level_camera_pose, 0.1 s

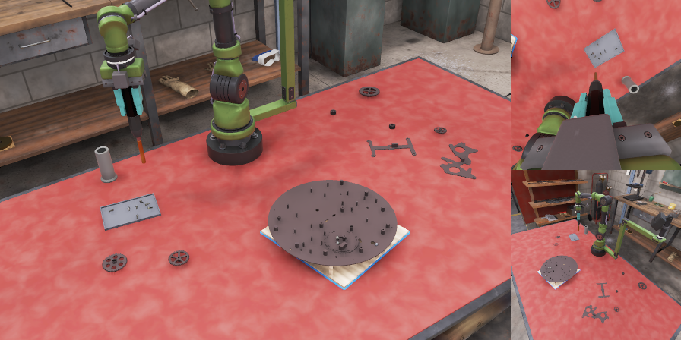R -343 640 1154, 1 100 -1, -100 1 -2, 28. Camera 917, -4 59 81, 100 6 0
R414660538501600499400501498028

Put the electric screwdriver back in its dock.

R403660545500600499400500500000
